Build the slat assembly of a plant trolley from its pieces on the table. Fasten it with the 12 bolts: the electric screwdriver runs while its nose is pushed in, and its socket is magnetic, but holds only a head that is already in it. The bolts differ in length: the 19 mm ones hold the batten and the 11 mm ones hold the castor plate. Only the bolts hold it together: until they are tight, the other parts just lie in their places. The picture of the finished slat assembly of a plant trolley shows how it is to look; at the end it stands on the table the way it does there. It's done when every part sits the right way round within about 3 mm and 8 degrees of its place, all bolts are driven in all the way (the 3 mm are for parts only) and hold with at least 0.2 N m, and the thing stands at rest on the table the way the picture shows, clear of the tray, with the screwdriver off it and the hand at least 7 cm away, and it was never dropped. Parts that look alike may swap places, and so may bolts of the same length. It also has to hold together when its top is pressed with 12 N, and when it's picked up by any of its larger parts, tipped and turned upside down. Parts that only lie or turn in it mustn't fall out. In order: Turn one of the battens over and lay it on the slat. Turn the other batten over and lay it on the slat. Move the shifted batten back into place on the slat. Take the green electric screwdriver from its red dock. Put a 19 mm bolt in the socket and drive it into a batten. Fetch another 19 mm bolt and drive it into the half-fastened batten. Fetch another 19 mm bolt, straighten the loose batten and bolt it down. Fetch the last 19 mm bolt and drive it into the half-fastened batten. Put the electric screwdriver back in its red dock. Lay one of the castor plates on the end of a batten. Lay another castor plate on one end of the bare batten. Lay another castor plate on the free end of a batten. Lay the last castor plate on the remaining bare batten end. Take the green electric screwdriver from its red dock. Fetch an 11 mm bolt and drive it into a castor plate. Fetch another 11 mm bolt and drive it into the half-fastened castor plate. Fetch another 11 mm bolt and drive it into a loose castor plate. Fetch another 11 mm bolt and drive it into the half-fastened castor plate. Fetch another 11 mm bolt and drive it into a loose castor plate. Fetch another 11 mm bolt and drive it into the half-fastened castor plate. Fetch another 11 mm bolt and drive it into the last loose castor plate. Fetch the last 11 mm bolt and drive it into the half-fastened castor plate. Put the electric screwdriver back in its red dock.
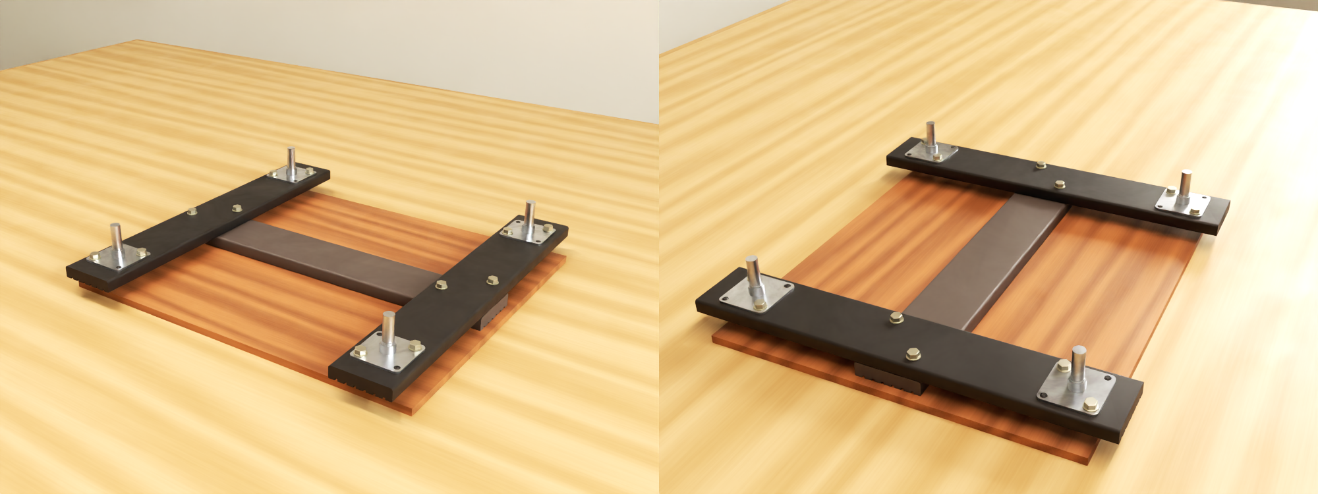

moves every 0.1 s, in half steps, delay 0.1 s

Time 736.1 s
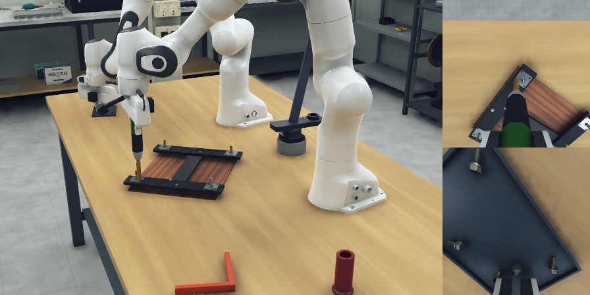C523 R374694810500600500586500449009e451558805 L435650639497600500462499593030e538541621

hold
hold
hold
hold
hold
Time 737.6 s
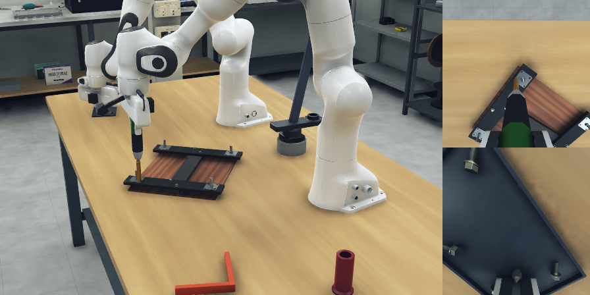C523 R374695811500600500586500449009e450559805 L435650639497600500462499593030e538541621

R500502500
hold
R500502500
R500502500500500500497
hold
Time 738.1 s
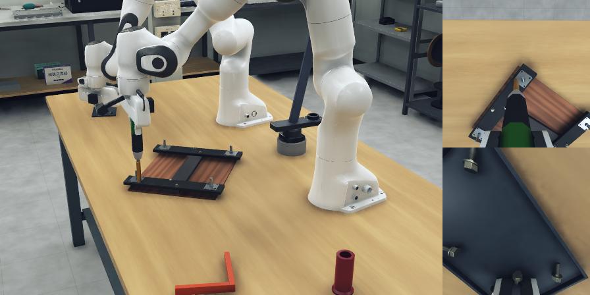C523 R374696811500600500586500449009e450559805 L435650639497600500462499593030e538541621

hold
hold
R502502501500500500497
hold
hold
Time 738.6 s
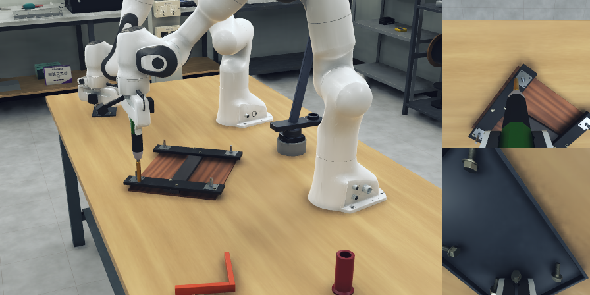C523 R374696811499600500586500449003e450559805 L435650639497600500462499593030e538541621

hold
R500502500
hold
hold
hold
